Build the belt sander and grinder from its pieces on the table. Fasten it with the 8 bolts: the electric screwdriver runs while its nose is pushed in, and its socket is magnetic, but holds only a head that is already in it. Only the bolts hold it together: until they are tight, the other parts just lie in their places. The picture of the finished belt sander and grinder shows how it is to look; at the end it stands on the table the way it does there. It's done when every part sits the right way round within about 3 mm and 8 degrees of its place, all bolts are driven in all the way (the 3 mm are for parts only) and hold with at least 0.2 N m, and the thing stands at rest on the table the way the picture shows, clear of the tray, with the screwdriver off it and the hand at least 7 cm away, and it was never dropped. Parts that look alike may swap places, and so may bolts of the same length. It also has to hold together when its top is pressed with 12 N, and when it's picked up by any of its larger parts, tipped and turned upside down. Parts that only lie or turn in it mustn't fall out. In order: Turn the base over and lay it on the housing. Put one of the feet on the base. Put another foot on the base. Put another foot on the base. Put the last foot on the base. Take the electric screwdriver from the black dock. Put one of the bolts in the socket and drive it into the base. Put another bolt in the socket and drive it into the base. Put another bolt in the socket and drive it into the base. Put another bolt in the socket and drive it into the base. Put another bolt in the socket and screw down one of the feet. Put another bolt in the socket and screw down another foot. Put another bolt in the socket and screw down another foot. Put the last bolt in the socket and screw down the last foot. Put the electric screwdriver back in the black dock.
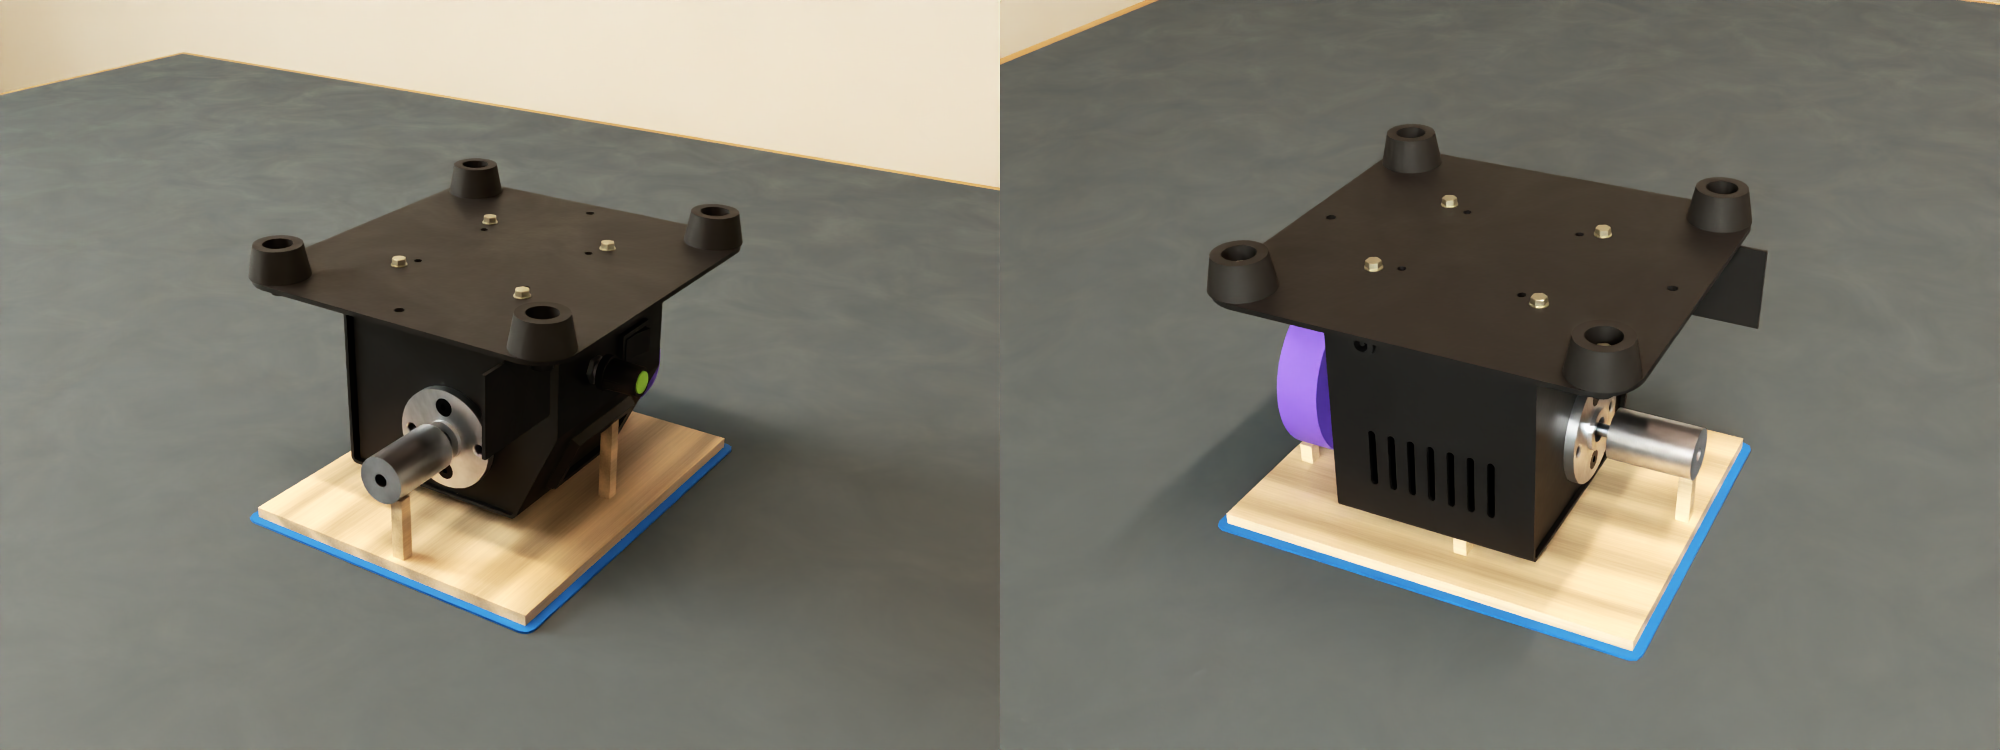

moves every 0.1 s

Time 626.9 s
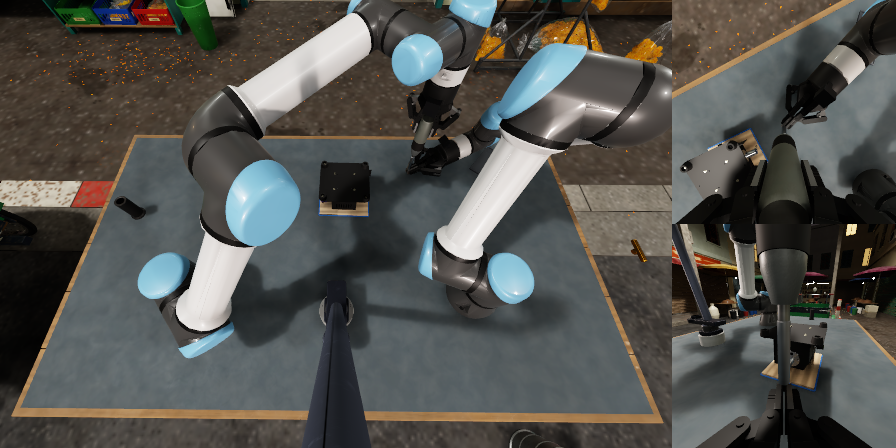C565 R562681389409521464463500593002 L560634388501600502592500462035

L501499501500454499500
L501499501500454500500
L501499501500453500500
L500499501500454499500
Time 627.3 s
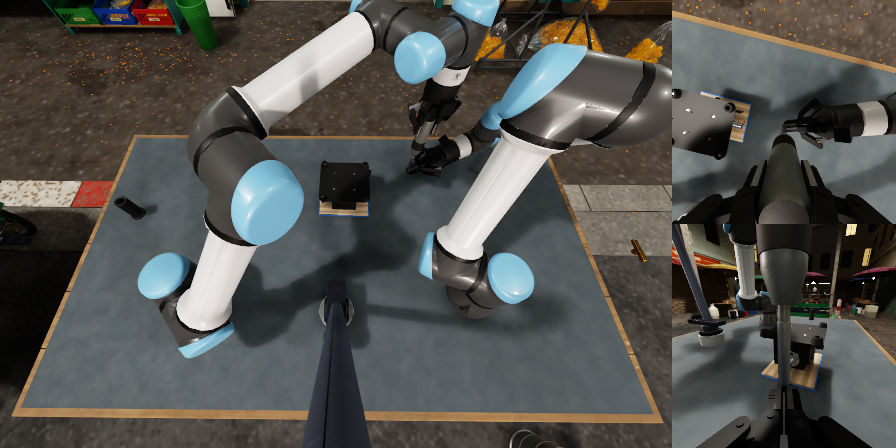C565 R562681389409521464463500593002 L560634388500600501597500522035

L500499501500454499500
L501500500500454500500
L501500500501463500500
L501499499501481500500
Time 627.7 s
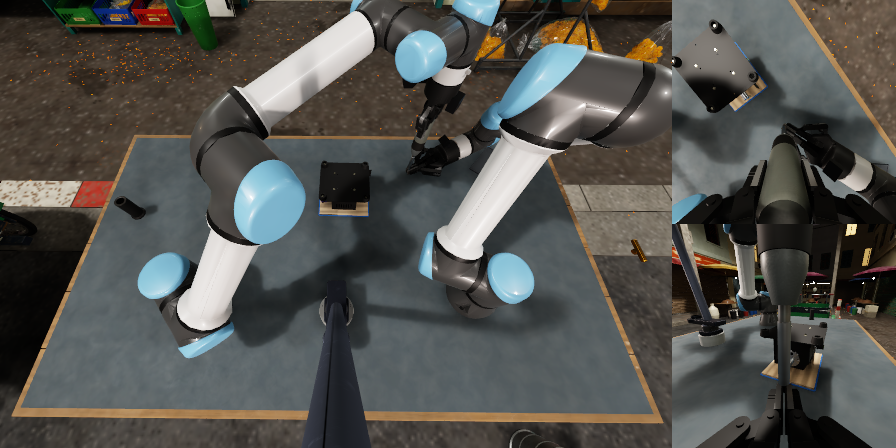C565 R562681389409521464463500593002 L560634388499600500558500582035

hold
L500498499500500499500
L500498500
hold
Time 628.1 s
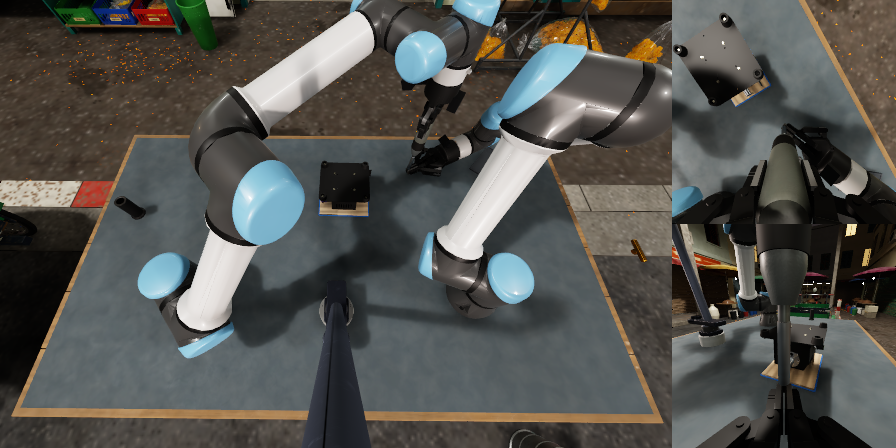C565 R562681389409520464463500593002 L560634388499600501554500584035

hold
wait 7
L501498500
hold
hold
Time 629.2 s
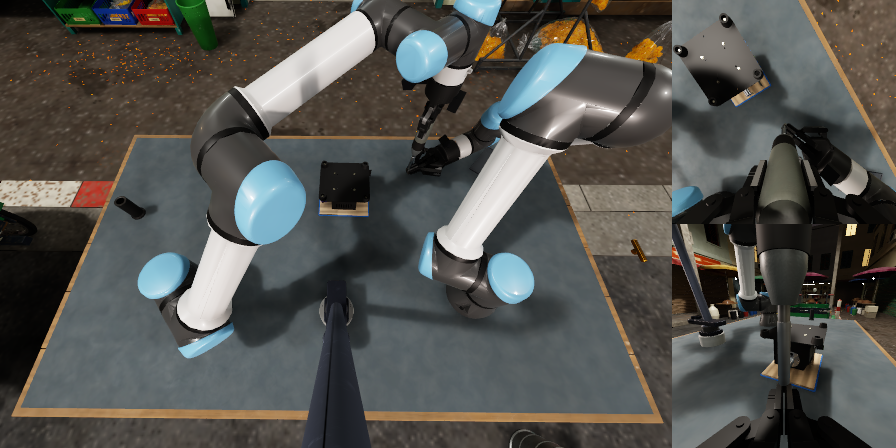C565 R563681389409520464463500593002 L560634388499600501554500584035

hold
hold
hold
hold
hold
hold
hold
hold
hold
hold
L500498500
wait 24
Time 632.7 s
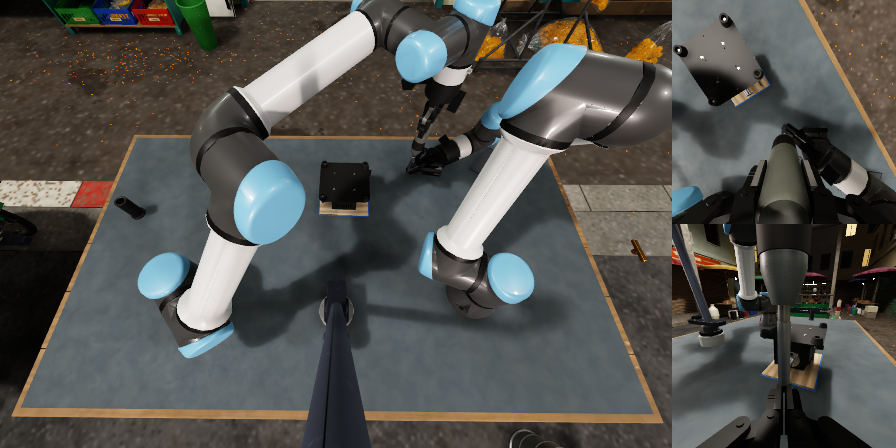C565 R563681389409520464463500593002 L560634388499600501554500584035

R499501500500500500514 L500499500
R499501500500500500503
R502500500
R508498503
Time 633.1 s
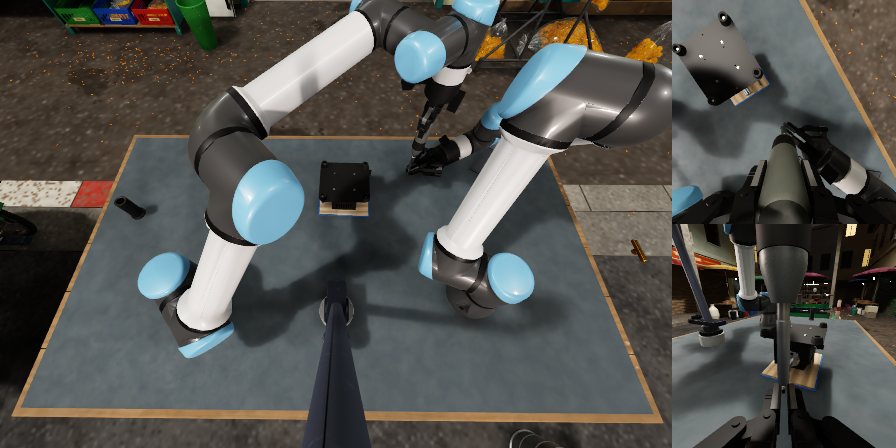C565 R563681389409520464463500593007 L560634388500600501554500584035

R515496506500500500505 L498498500
R525492511 L493495501500501500500
R533488514500500500512 L488493501500504500500
R538483516 L487493501500510500500
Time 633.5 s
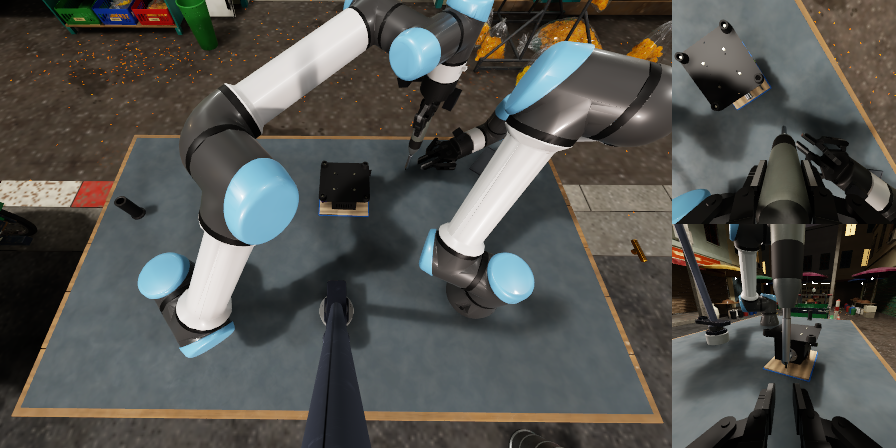C565 R575676394409521464464500593020 L557632388500600501558500582035

R538481516500500500508 L489495501500516500500
R536481514 L491497501500518500500
R530482512499499501503 L493497501500518500500
R522485508 L493497501500518501500
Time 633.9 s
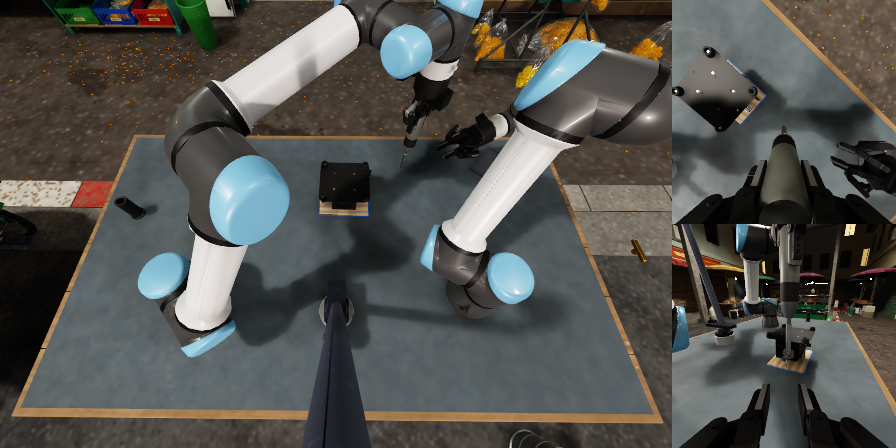C565 R589668400409521464464500593030 L553631389500600501577499563035

R513491504 L492497501500518501500
R506496502 L493497500500518500500
R501499500500500500500 L493497500500518500500
R500500500 L493497501500518500500
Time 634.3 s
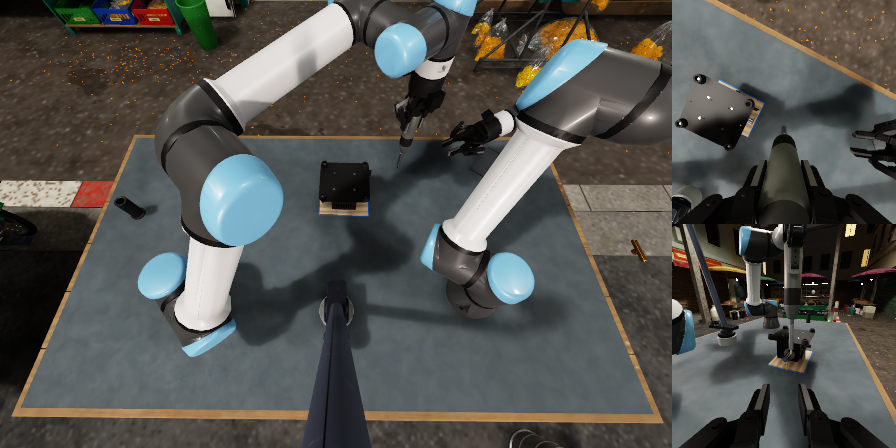C565 R592667401409521464463500593030 L550631389500600501592500540035

L492497501500518500500
R500500500 L492498501500518500500
L493497501500518500500
L494497501500518500500
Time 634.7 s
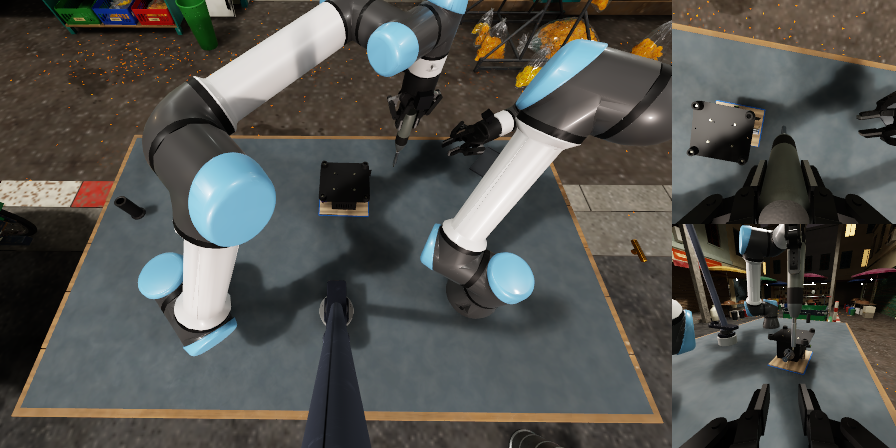C565 R592667401409521464463500593030 L547630390501600501599499514035

L494497501500518500500
L493497501500518500500
L493498501500518500500
L493497501500518500500
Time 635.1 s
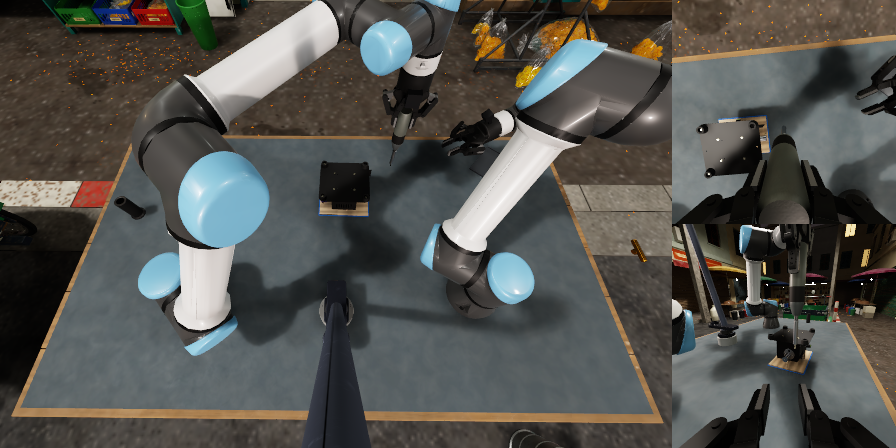C565 R592667401409521464463500593030 L544629390501600501599499486035

L493497501500518500500
L493497501500518500500
L493497501500518500500
L493496501500518501500
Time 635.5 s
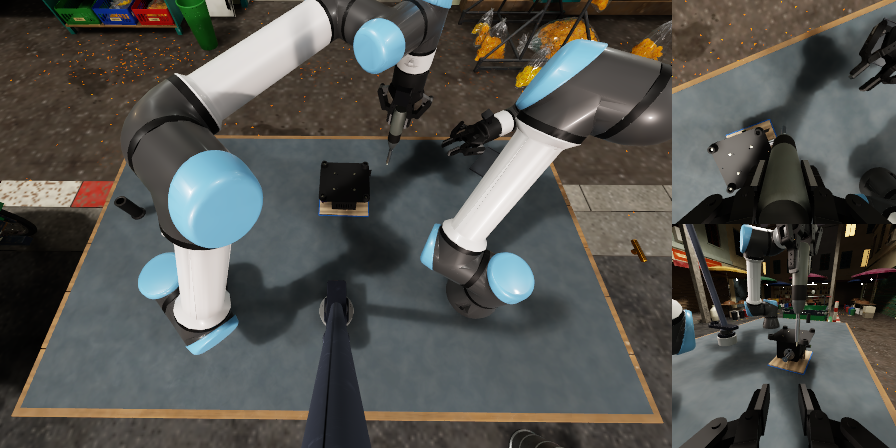C565 R592667401409521464463500593030 L541629390502600501593499462035

L493497501500518501500
L493498501500518500500
L493498500500518500500
L493497500500518500500
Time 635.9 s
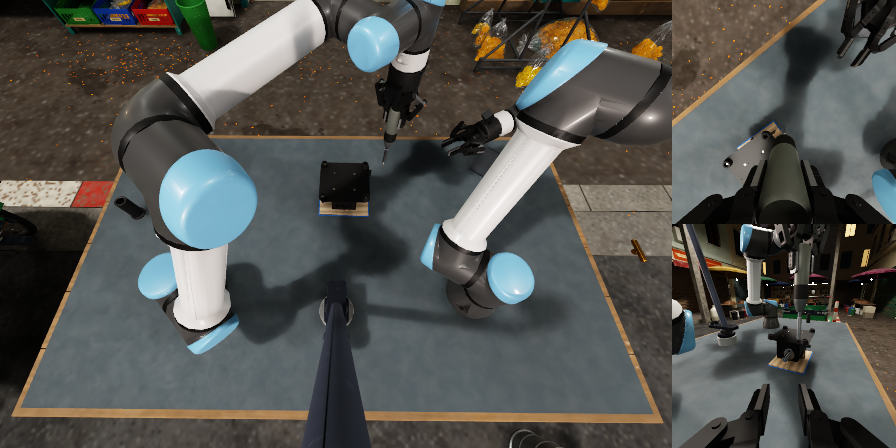C565 R592667401409521464463500593030 L538628391501600501577500436035

L493497501500517500500
L493498501500517500500
L492497501500518500500
L487497501500518500500
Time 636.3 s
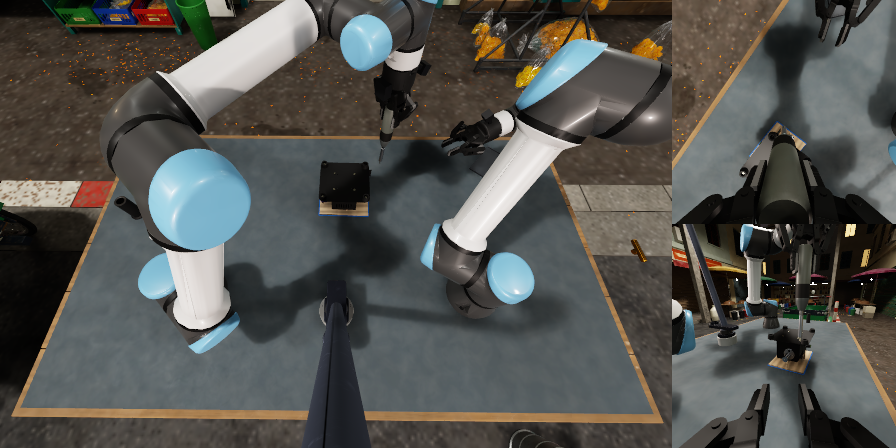C565 R592667401409521464463500593030 L534627391502600501557500418035

L481498502500515500500
L475499503500509500500
L474500504500504500500
L482504502
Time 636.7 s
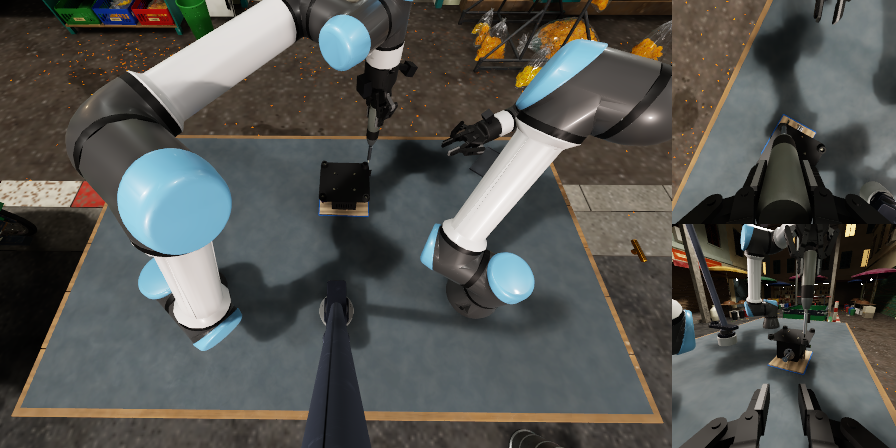C565 R592667401409521464463500593030 L524628393503600501546499411035

L491506500
L497504500
hold
hold
hold
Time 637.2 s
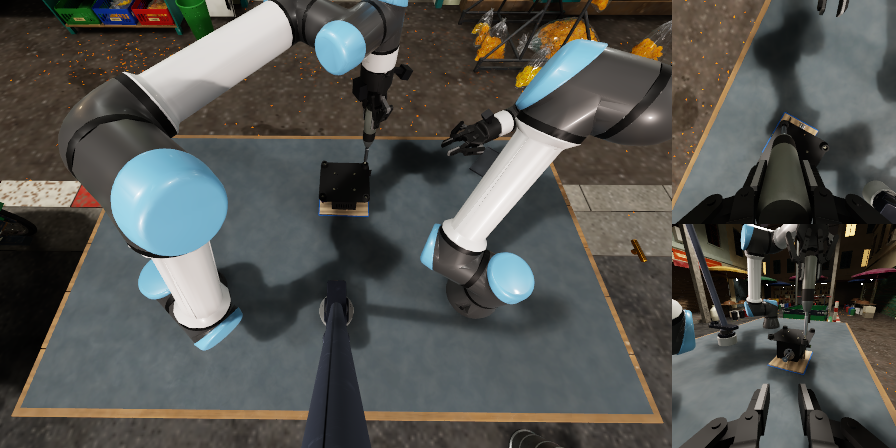C565 R592667401409521464463500593030 L523630393502600501546500411035

hold
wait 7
L501500500
L502503500
L502504500
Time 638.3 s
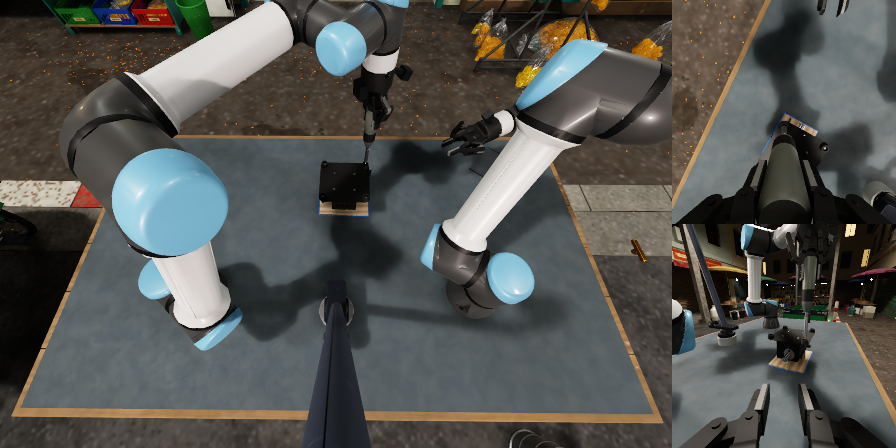C565 R592667401409521464463500593030 L524630393502600501546500411035

L501503500
L500502499
L500502499
L501501500
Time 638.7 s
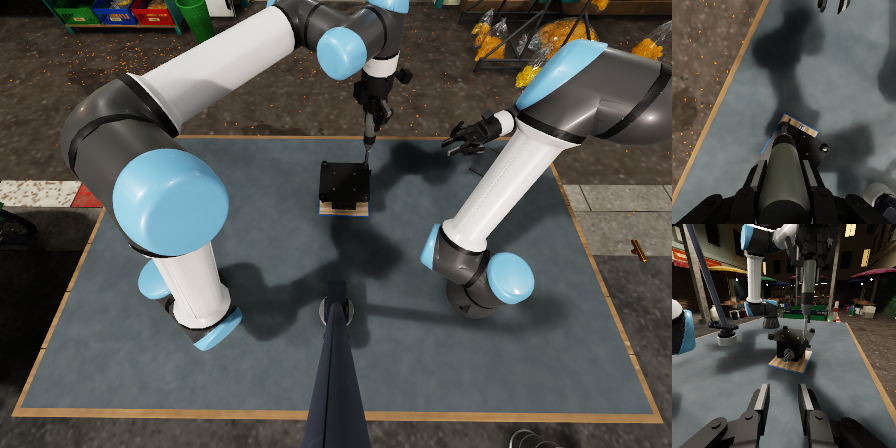C565 R592667401409521464463500593030 L524632392502600501546500411035

L501501500
hold
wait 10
L500499500
L500497500
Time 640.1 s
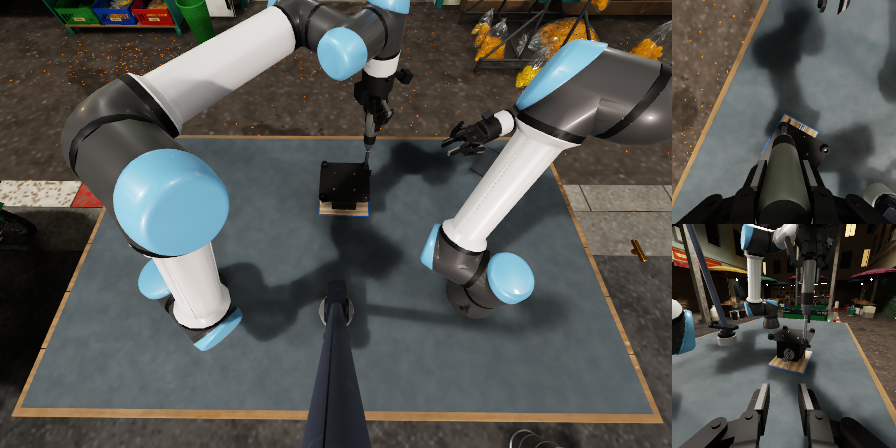C565 R592667401409521464463500593030 L524632392502600501546500411035

L500497501
L500498501
L500500500
L500501500
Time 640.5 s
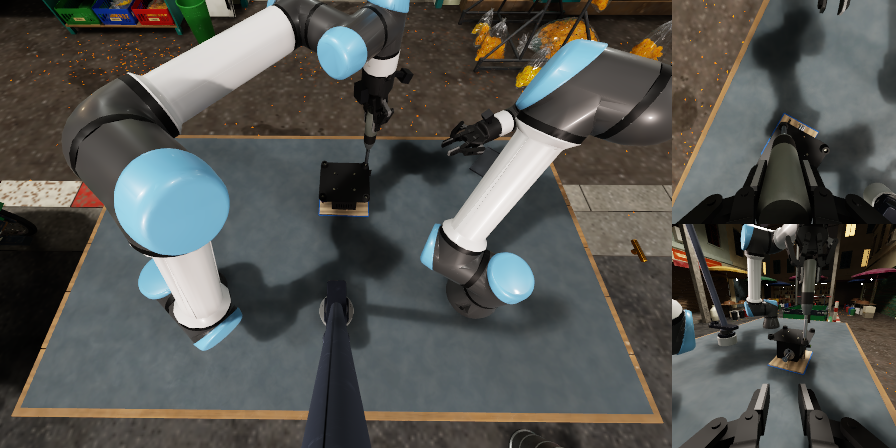C565 R592667401409521464463500593030 L524632392502600501546500411035

L499501500
L499501501
hold
hold
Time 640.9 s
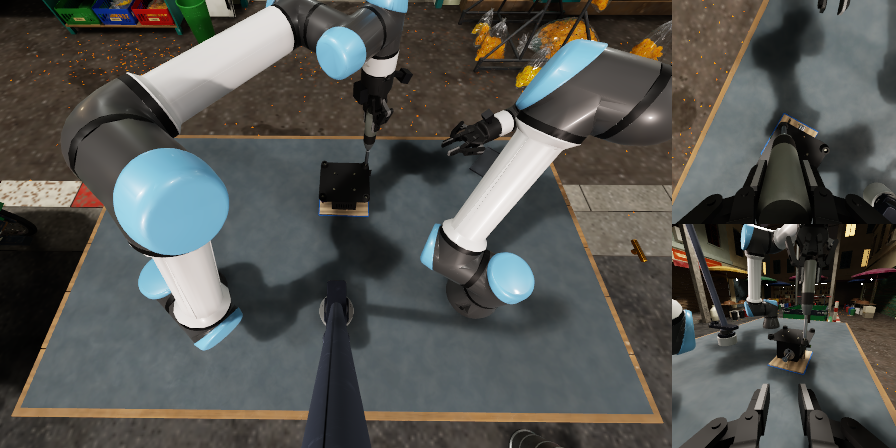C565 R592667401409521464463500593030 L524632393502600500546499411035

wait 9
L500499500
L500497500
L500497500
hold
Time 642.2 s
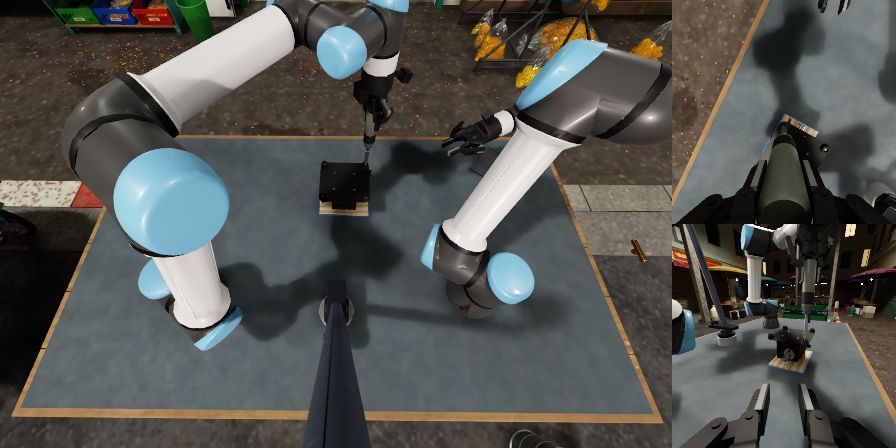C565 R592667401409521464463500593030 L524632393502600501546500411035

L499499500
L499500499
L500501499
L500501500
